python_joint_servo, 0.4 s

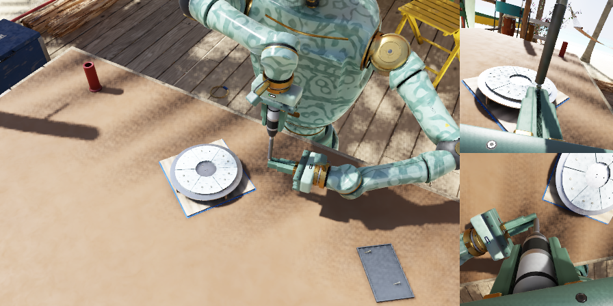R joints 137 0 -101 80 156 -104 108, 473 63 270, 0 1 -100, 1 -100 -1, 33. L joints 59 58 -69 114 -32 33 -106, 471 74 118, 14 -99 -8, -99 -14 1, 2. Torso joints 201. Base. Camera 1157 340 976, -57 -34 -75, -51 86 0
right.servo_j([2.394, -0.001, -1.757, 1.401, 2.730, -1.819, 1.887])
right.gripper.move(0.033)
left.servo_j([1.021, 1.005, -1.197, 1.981, -0.562, 0.574, -1.859])
left.gripper.move(0.002)
torso.move(0.201)
base.move(0.000, 0.000, 0.000)

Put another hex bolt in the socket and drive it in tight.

right.servo_j([2.376, 0.003, -1.762, 1.424, 2.701, -1.793, 1.890])
right.gripper.move(0.023)
left.servo_j([1.022, 1.005, -1.198, 1.984, -0.563, 0.571, -1.856])
left.gripper.move(0.005)
